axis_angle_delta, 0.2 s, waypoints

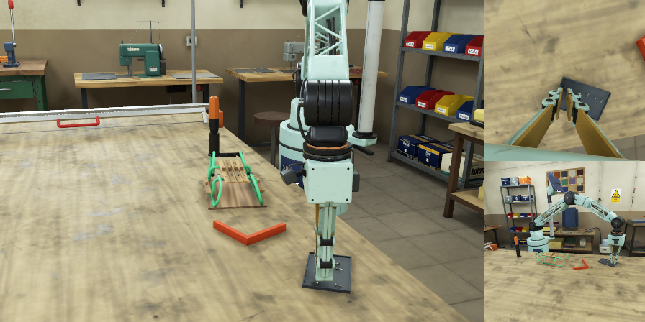R 772 677 42, -4 2 -100, -69 -72 1, 11. Base. Camera 1497 1235 547, -64 -71 -30, -75 66 1

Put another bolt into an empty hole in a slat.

position: 0.0 0.0 -1.0; rotation: -0.01 -0.27 0.96 1.6
base: 0.0 0.1 0.0
